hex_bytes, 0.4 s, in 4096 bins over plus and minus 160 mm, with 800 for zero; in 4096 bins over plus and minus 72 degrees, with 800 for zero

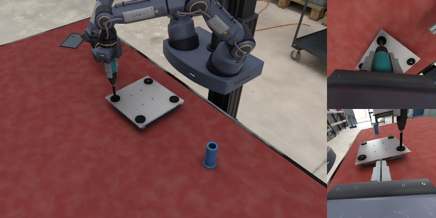R -214 780 1160, 56 21 -80, -83 8 -56, 2. L -196 692 984, 0 100 0, 30 0 95, 35. Base. Camera 872, 0 67 74, 100 0 0

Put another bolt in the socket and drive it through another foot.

8387F68727FF84C78EFFF800800800800800800FD7800800800
